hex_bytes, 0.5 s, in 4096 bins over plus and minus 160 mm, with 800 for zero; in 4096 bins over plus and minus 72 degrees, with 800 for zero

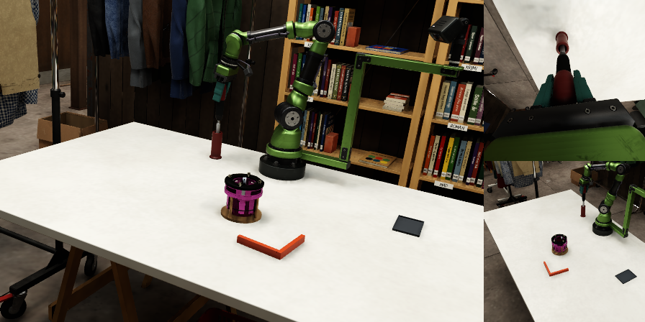R -46 396 1884, -20 98 8, -39 -1 -92, 36. Camera 633, 3 32 95, 100 -9 0

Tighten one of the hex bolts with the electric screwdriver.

8158E85267E380177EFFF
